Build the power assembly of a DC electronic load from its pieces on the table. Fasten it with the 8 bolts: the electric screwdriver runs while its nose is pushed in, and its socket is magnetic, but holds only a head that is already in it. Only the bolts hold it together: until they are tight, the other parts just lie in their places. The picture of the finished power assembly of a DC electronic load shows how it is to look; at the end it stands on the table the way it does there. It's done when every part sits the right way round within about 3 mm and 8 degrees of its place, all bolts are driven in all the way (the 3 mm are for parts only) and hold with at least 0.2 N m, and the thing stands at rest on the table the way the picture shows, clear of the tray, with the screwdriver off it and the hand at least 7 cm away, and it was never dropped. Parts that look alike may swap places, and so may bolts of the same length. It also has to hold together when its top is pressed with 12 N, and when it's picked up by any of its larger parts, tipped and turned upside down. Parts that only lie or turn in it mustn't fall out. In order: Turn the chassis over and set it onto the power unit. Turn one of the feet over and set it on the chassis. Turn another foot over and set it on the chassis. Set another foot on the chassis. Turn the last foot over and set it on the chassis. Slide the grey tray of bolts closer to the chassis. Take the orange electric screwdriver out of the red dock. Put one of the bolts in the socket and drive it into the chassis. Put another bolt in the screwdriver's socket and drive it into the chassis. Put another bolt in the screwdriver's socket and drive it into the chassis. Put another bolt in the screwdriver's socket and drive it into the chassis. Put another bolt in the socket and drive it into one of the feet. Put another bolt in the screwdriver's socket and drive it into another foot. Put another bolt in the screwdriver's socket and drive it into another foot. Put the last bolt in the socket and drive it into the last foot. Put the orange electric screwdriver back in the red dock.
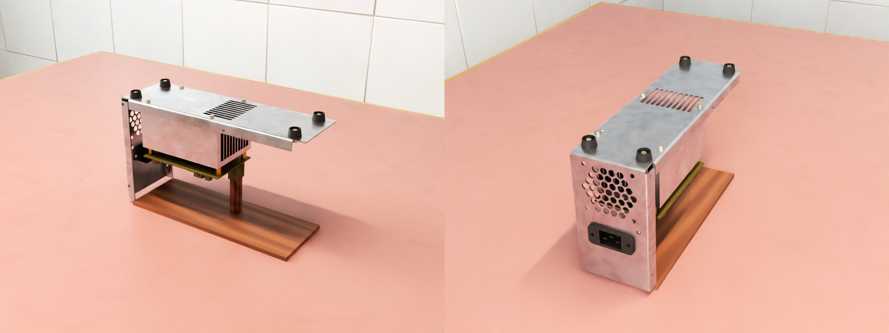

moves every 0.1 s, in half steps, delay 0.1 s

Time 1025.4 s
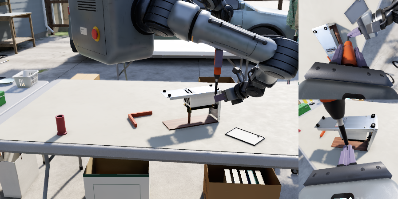C520 R571618561448549570581500559002e586547447 L570580561498600500485500401035e508478592

hold
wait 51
R500502500499500498514 L500498500
R500502500499500498510
R500502500500500500500
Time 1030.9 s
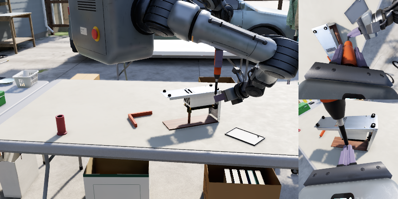C520 R571618561449550570581500559002e586547447 L570580561498600500485500401035e508478591

hold
hold
L499498502
hold
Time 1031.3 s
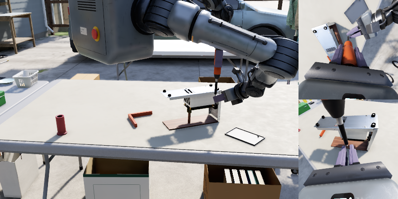C520 R571619561449550570581500559012e586547447 L570580561498600500485499401035e508478592

R502500499 L500498500
R508500494 L500496500
R513502483 L500494500
R517502473498502499500
R522506464493502496500 L500496500
